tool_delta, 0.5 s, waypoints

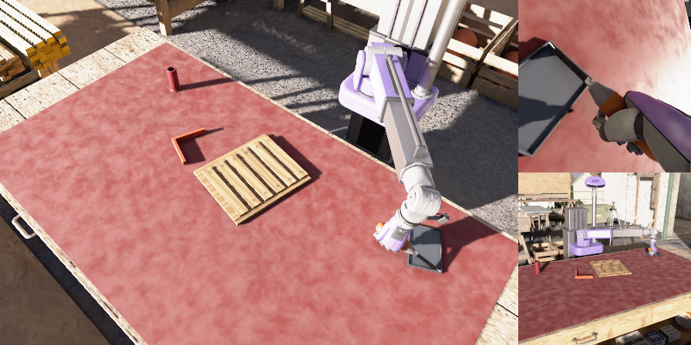R 386 1067 619, -1 82 58, -39 53 -75, 0, tips 36 65 102, 19 31 74, 5 29 74, -8 26 68, -20 28 67. Base. Camera 1092, 0 77 63, 100 0 0

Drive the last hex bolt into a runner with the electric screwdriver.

R494514498472492497500t498503498i501499493m500500499r500500492l503501485 B500500500
